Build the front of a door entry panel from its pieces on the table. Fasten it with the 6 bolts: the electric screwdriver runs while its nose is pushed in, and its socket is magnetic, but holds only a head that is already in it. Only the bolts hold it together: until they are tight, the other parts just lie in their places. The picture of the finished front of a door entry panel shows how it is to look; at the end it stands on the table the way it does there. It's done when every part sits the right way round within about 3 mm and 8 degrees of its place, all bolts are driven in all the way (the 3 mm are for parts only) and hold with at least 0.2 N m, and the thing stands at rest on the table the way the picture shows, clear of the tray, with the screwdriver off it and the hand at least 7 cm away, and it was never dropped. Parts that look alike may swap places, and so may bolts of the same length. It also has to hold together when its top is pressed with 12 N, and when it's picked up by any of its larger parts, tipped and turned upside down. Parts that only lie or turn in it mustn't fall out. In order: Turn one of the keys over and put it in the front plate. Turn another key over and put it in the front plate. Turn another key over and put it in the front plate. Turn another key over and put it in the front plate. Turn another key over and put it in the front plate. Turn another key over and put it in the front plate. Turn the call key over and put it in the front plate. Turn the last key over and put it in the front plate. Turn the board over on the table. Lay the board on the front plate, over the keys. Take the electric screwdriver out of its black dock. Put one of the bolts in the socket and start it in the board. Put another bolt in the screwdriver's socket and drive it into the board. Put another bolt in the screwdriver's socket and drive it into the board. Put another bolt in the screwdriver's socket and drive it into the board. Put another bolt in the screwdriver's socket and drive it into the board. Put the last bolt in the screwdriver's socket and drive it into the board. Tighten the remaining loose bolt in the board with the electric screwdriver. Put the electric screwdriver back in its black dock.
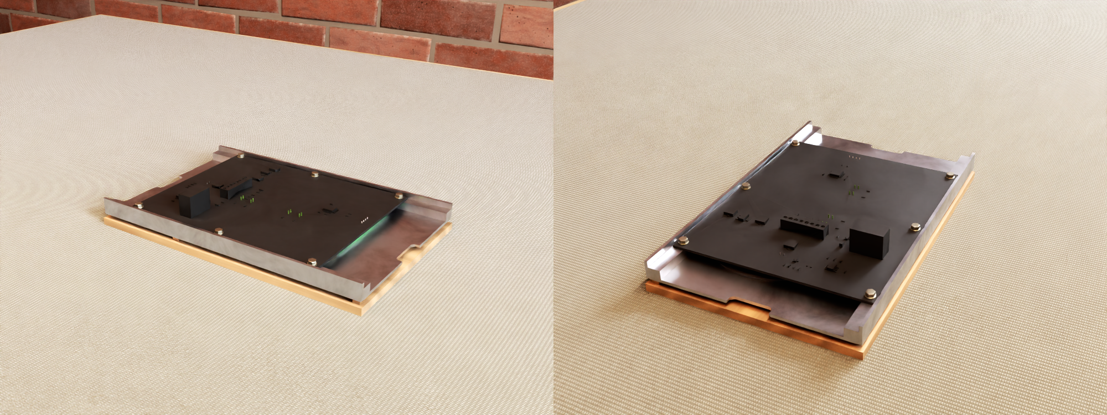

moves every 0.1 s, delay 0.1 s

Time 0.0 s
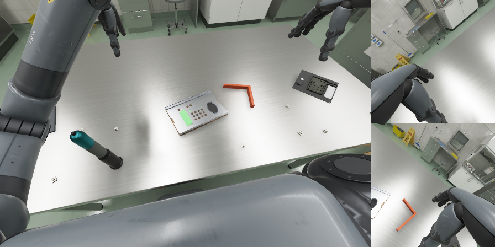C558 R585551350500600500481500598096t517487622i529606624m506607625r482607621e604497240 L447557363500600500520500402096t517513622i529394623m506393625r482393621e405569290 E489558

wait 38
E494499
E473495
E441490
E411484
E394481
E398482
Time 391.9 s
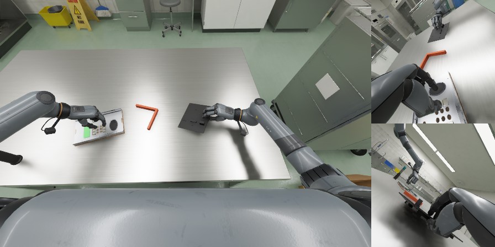C560 R528653351429568517434427516006t517539622i525562625m506561625r486543557e597604264 L396644333501600500415500448011t517473624i525434625m506456575r487460566e374561242 E500560

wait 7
Rt501500500
R499500500t500492501i500504500m500504500r500499503
R497499500500500499500t500489501m500505500r500499505
R496499501499500496500t500489501r500499505e505494503
R496499501498500493500t500488501i500504500m500505500r500499505
R497500501498500491500t500490500r500499504
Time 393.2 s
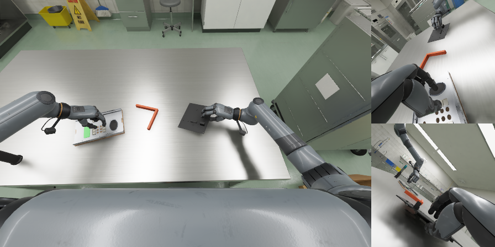C560 R527653352433572516430431517025t517525624i525566625m506566625r487542562e599602265 L396644333501600500415500448011t517473624i525434625m506456575r487460566e374562242 E500560

R499502500497500489500t499493500r500499504
R501502500497500487500
R502502499497500487500t499498500
R503502499498500490500t499498500
R505502499499500493500t499499501
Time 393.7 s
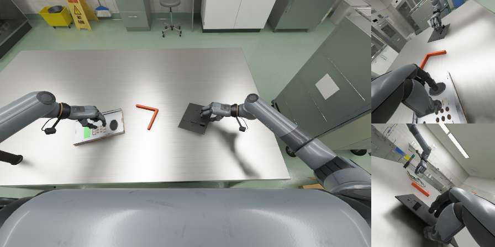C560 R527655351450586512417448520030t517522623i525569625m506569625r487541566e605596268 L396644333501600500415500448011t517473624i525434625m506456575r487460566e374562242 E500560

R506501499499500495500
R507501498499500497500t500498501
R508499498499500498500
R509496498499500498500e508491499
R509490498500500497500t500499500
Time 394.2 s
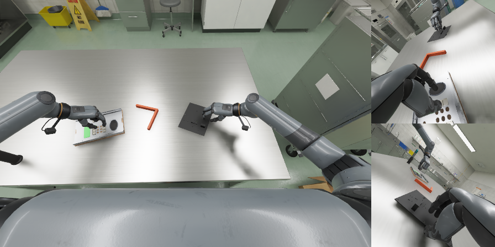C560 R531654350455589510414454521031t517522624i525569625m506569625r487541566e608592268 L396644333501600500415500448011t517473624i525434625m506456575r487460566e374562242 E500560

R508484498500500497500t500502500
R506479499499500496500t500503500
R504474500498500494500
R502477500498500495500
R501488500
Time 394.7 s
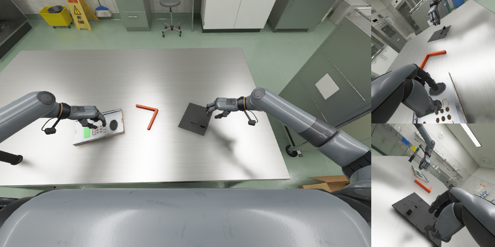C560 R535643350463593508410462522028t517524624i525569625m506569625r487541566e614583268 L396644333501600500415500448011t517473624i525434625m506456575r487460566e374562242 E500560

hold
hold
hold
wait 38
B499500498
R503500499 L502500502500501500500 B498500493
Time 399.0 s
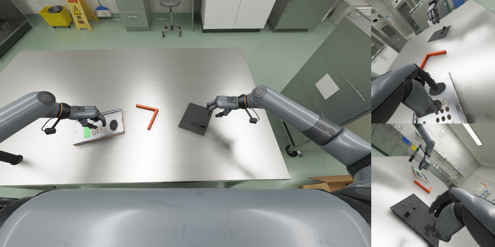C560 R535643350463593508410462522028t517525624i525569625m506569625r487541566e615583268 L396644333501600500415500448011t517473624i525434625m506456575r487460566e374562242 E500560

R507500498500501500500 L506500506500502500500 B497500485
R512500496500503500500 L511499509500503500500 B495500477
R515500495500503500500 L514499511500503500500 B493500470
R515499495500503500500 L514499511500503500500 B491500464
R514499495500503500500 L513500509500503500500 B489500458
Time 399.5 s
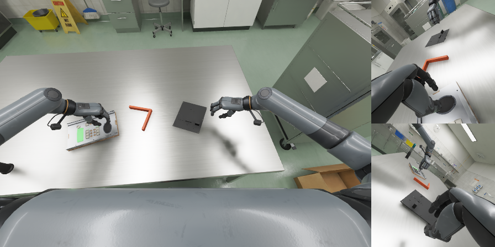C560 R541643348464593510411463526028t517525624i525569625m506569625r487541566e617581264 L401644338501600500412501452011t517473624i525434625m506456575r487460566e375566247 E500560

R512500495500503500500e507492492 L511500509500503501500 B488501453
R511500495500503500500 L511499508500503500500 B487501447
R511500496500503500500 L511499508500502500500 B485501442
R511500496500502500500 L511500507500502500500 B484501438
R510500495500502500500 L510499507501502500500 B483501433
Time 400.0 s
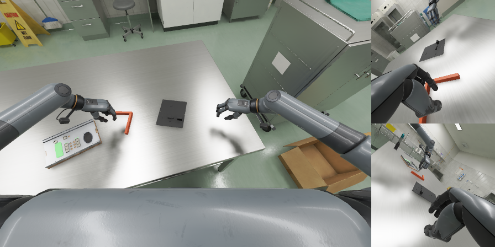C560 R547642346465593512413463531028t517525624i525569625m506569625r487541566e620578259 L407644343501600499410500456011t517473624i525434625m506456575r487460566e376569251 E500560

R509500495500502500500 L509499507501502500500 B482501428
R509500496500502500500 L509500506500502500500 B481501425
R508500497500502500500 L508500505500502500500 B480502422
R507500497 L507500504500502500500 B480502419
R506499497501501500500 L507499504 B479502417
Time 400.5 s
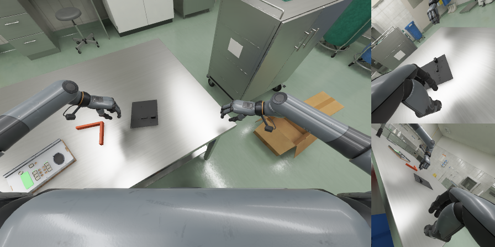C560 R552642344465593513414463534028t517525624i525569625m506569625r487541566e621576261 L412644347501600500408501460011t517473624i525434625m506456575r487460566e377572253 E500560

R504500498500501500500 L505500503500501500500 B479502417
R503500498500501500500 L503500501 B479502416
B478502416
B478502416
B479502417
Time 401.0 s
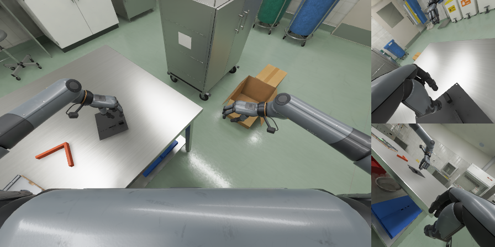C560 R553643344465593514414462535028t517525624i525569625m506569625r487541566e622575255 L413644347501600499408500461011t517473624i525434625m506456575r487460566e378573256 E500560

R499500500 L499500499 B480502419
R497500501 L497500499 B480502421
R496500502500499500500 L496500498 B480502424
R495499502 L495500497500499500500 B481502427
R494499502500499500500 L494500496 B482502430
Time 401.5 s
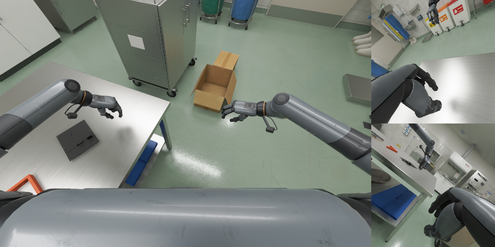C560 R551642345465593513414462534028t517525624i525569625m506569625r487541566e621576260 L411644347501600499408500460011t517473624i525434625m506456575r487460566e377572253 E500560

R493500502500499500500 L493500495500498500500 B483502434
R492500503500498500500 L492500495 B485502439
R491500504500498500500 L490500494500498500500 B486501445
R490500504500498499500 L489500493500498500500 B487501449
R489500503500498499500 L490500493500498500500 B488501454
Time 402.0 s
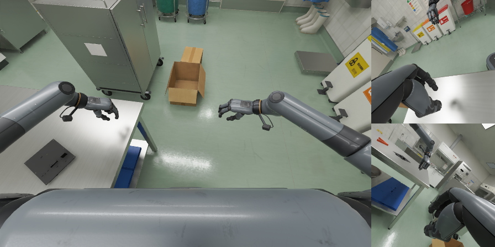C560 R547643346465593512412463531028t517525624i525569625m506569625r487541566e620578262 L407644343501600500410500457011t517473624i525434625m506456575r487460566e376570250 E500560

R490499503500498500500 L491500493500498500500 B490501459
R490500504500497500500 L490500492500497500500 B492501466
R488500505500497500500 L488501491500497500500 B494501472
R487500505500497500500 L487501491500497500500 B495501479
R487500505500497500500 L487500490500497500500 B497501486
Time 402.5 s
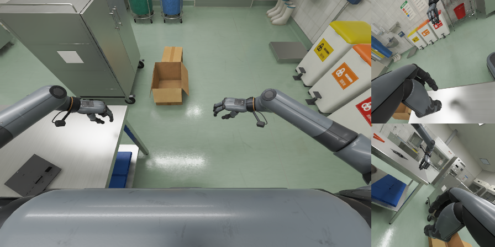C560 R541643348464593510411463527028t517525624i525569625m506569625r487541566e618581263 L401644339500600500412500452011t517473624i525434625m506456575r487460566e375567247 E500560

R486500504500497500500 L487500489500497500500 B498501493
R486500504500497500500e495501511 L488500490500497500500 B498501497
R489500504500498500500 L490500492500498500500 B494501499
R493499502 L494500494500498500500 B487501500
R496499499500499500500 L497499495 B480501501
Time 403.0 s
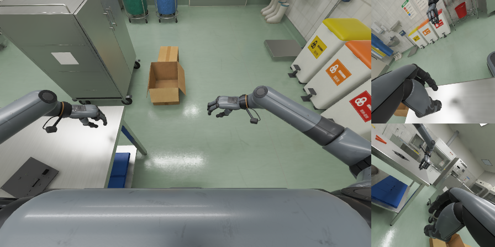C560 R535643349464593508410463523028t517525624i525569625m506569625r487541566e615582269 L396645333500600500415500448011t517473624i525434625m506456575r487460566e374563242 E500560

R497498498 L497498494e499494499 B474501504
R496499499501499500500 L496499494500499500500 B468500507
R495499501 L495500495 B462500508
R496499501500499500500 L496500496 B456500508
B450500507
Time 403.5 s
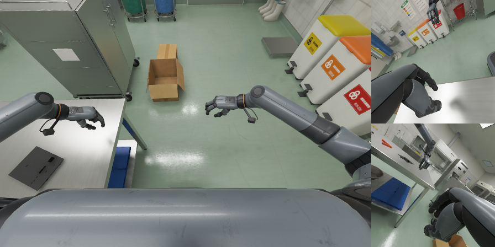C560 R533643350463593508410463521028t517525624i525569625m506569625r487541566e614583269 L394645332501600499415500447011t517473624i525434625m506456575r487460566e374561240 E500560

L501499498 B446499507
B442499507
R501500499 L501500500 B438499506
R502500499 L502500501 B435499505
R503499499 L503499501 B432498504
